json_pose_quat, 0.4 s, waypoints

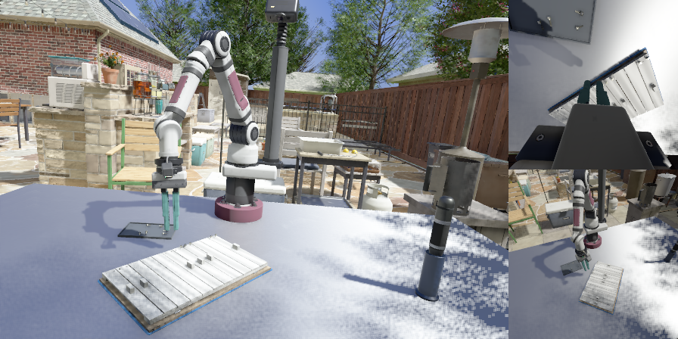R 309 -153 70, 11 9 -99, -15 99 7, 11. Camera 1064 57 396, -98 -1 -21, -3 100 7
{"arm": {"position": [0.309, -0.153, 0.070], "rotation": [0.058, -0.071, 0.995, 0.041], "gripper": 0.011}}

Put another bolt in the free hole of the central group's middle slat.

{"arm": {"position": [0.270, -0.193, 0.071], "rotation": [0.282, -0.061, 0.956, 0.046]}}
